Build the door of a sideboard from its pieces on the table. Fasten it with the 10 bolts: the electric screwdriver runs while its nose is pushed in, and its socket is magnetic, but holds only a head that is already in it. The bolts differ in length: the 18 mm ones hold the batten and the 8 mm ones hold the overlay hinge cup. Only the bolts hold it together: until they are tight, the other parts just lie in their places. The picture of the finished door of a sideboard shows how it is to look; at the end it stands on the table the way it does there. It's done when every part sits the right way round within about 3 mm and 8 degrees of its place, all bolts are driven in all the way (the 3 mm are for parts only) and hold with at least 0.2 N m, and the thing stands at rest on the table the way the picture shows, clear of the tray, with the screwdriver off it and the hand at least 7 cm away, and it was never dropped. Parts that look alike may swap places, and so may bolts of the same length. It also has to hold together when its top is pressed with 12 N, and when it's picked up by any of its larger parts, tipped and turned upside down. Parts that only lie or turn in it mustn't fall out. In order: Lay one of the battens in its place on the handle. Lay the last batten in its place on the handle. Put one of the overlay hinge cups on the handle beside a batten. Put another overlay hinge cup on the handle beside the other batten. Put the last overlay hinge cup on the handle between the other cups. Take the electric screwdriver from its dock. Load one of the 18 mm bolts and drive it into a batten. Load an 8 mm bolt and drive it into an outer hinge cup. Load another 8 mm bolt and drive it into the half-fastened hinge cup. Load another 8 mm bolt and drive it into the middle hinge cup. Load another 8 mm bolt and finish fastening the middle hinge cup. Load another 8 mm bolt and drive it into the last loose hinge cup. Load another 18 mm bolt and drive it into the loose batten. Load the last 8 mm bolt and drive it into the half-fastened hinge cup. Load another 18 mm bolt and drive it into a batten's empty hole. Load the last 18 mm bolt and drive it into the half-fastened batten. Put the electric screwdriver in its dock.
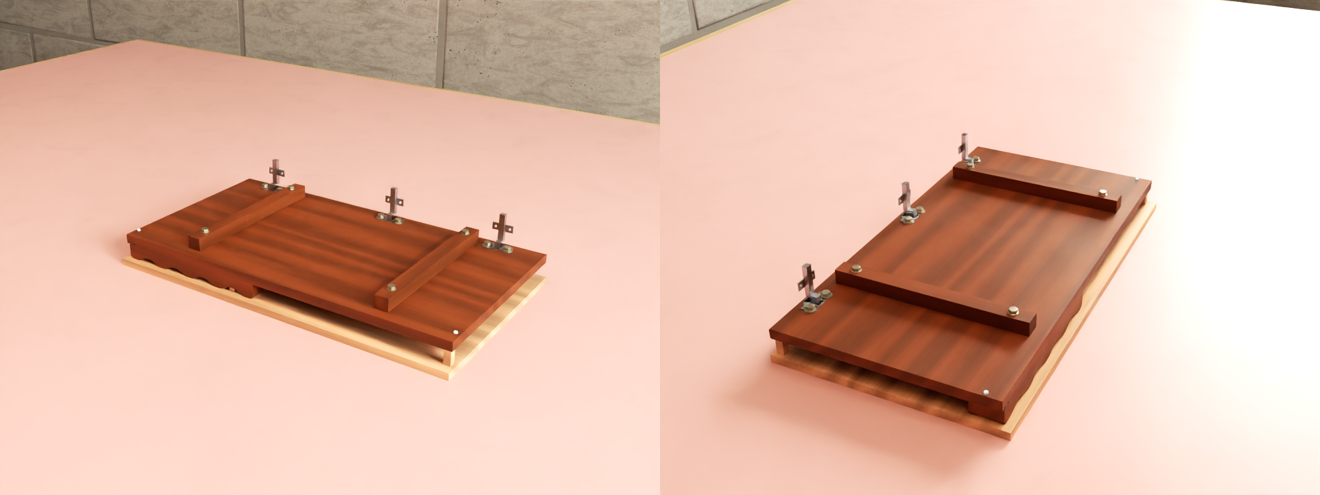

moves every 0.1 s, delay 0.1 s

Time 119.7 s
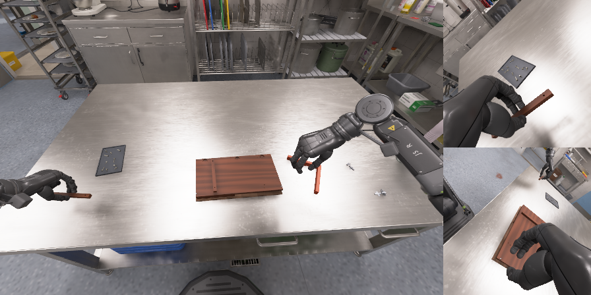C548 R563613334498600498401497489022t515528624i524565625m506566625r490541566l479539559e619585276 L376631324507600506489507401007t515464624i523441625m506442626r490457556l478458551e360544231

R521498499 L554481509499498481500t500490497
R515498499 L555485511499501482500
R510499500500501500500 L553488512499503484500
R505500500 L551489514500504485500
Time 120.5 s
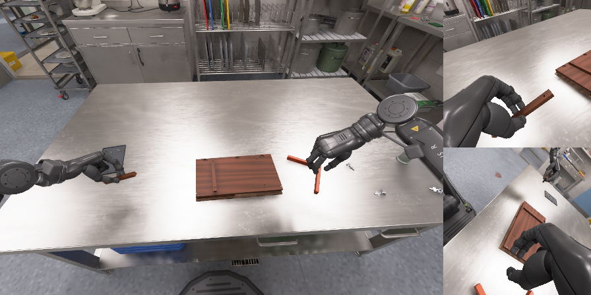C548 R573612334497600499401496490022t515528624i524565625m506566625r490541566l479539559e622582271 L419619333548587502488509401008t515464624i523441625m506442626r490457556l478458551e365581234

L556490513502511491500
L557490513502512492500t501490497
L557491513503514493500
L557492512503515494500
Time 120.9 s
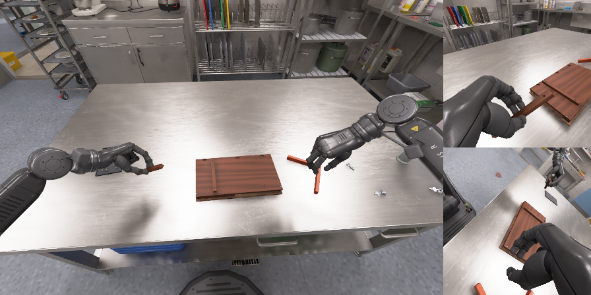C548 R573613334497600499401497490022t515528624i524565625m506566625r490541566l479539559e622582271 L441615338559580496475513404008t515464624i523441625m506442626r490457556l478458551e373595247

L556493511503515495500m500506497
L558494509504516497500
L558495508505517499500
L559496507506518500500
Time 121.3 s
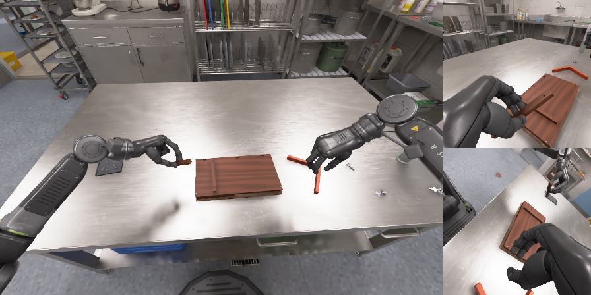C548 R573613334497600499401497490022t515528624i524565625m506566625r490541566l479539559e622582271 L464612342562577486456519412007t515464624i523441625m506443625r490457556l478458551e386603262

L558497507507518501500
L555499506508518503500
L551500505509518505500
L550502505510518506500
